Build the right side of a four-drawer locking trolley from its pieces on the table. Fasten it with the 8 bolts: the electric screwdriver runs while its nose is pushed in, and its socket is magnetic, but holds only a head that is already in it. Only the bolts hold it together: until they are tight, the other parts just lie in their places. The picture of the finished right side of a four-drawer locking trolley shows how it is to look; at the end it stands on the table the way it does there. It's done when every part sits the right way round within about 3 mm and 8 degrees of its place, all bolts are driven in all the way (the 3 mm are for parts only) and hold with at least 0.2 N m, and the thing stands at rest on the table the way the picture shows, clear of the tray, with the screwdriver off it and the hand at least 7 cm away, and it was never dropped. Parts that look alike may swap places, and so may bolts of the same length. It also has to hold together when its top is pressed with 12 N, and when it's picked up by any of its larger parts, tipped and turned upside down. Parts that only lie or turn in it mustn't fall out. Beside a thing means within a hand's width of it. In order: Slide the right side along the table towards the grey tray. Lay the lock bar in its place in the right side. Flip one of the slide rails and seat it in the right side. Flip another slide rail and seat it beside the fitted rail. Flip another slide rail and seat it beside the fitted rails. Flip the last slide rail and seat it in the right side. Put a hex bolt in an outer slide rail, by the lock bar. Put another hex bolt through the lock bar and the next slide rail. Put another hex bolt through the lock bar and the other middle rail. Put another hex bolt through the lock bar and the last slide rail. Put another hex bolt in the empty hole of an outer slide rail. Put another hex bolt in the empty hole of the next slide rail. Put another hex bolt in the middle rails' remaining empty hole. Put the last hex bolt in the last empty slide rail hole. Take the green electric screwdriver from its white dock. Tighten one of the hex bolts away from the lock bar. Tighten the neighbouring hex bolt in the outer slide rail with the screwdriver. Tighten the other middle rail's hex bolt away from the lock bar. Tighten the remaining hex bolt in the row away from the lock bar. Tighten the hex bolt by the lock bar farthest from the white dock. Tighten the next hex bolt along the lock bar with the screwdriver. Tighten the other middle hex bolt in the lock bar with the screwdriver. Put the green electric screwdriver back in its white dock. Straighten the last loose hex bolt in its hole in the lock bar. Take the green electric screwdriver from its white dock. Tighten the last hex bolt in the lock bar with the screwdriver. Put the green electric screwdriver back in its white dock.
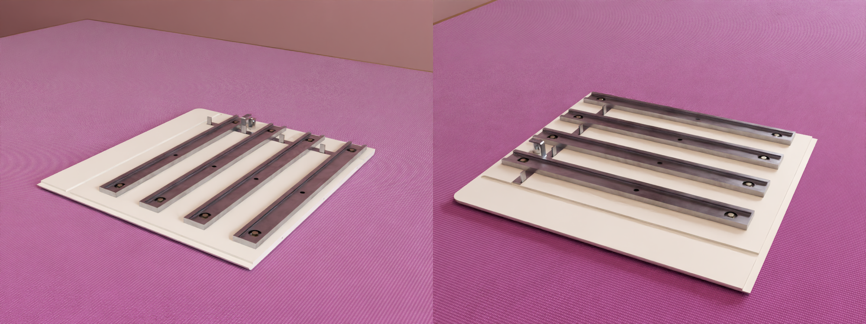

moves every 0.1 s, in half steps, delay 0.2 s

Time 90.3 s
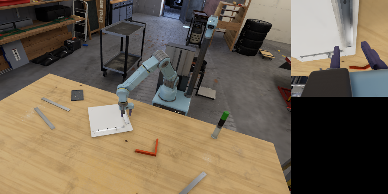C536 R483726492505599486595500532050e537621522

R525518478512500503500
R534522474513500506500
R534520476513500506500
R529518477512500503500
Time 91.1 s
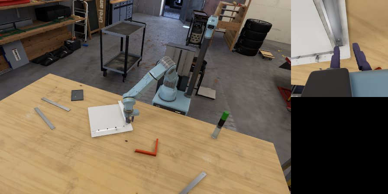C536 R492732485501600500595500532031e546627511

hold
hold
R500506500
R500510500
R500512500
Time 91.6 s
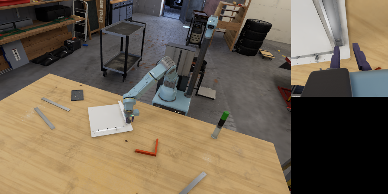C536 R492732485501600500595500532031e547627511

R500512500
R500512500
R500512500
R500516500
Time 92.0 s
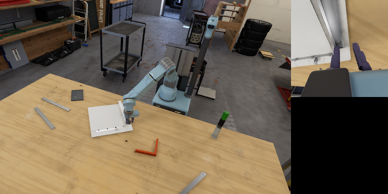C536 R492735485500600499595500532031e546628510

R500520500
R500500500
hold
R500502500
